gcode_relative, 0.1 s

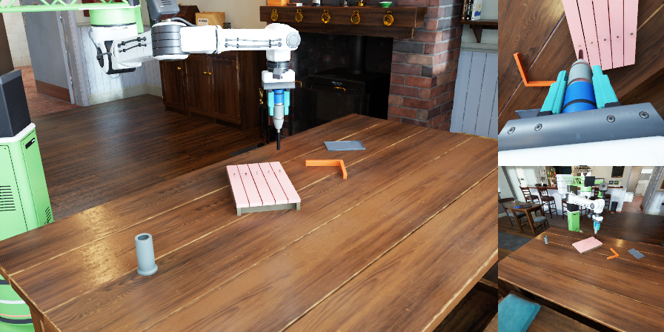R 835 -181 248, -1 0 -100, -100 -2 1, 35. Base. Camera 641 -1607 625, 6 93 -36, 100 -8 -3

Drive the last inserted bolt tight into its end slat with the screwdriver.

G91 G1 X1.6 Y2.1 Z-13.7 A-0.1 B0.1 C0.6 S0.2
